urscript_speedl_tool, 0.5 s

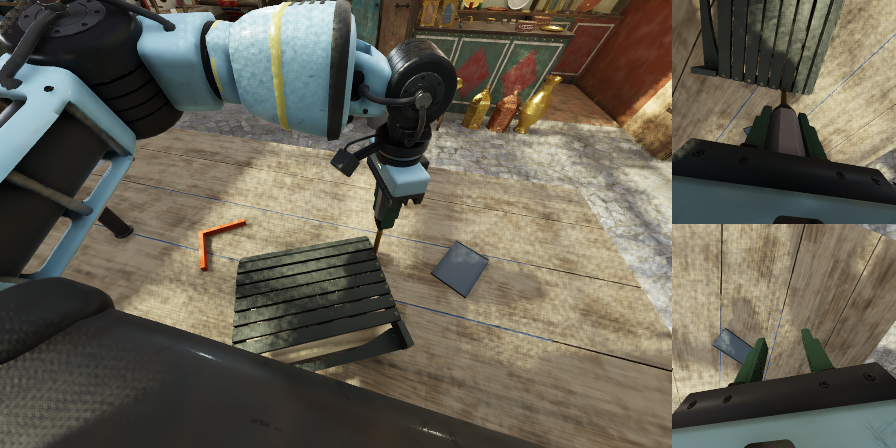R 507 282 114, 0 100 -1, 22 -1 -98, 46. L 86 298 274, 0 100 0, -21 0 98, 34. Base. Head 15 50. Camera 539, 0 77 64, 100 0 0

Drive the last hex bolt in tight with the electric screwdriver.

speedl(in_tool([0.000, 0.000, 0.000, 0.00, 0.00, 0.00]), a=5) # right
rq_move(148) # right
speedl(in_tool([-0.001, 0.008, 0.006, 0.00, 0.00, 0.00]), a=5) # left
rq_move(254) # left
set_base([0.000, 0.000, 0.000])
set_head([0.00, 0.00])
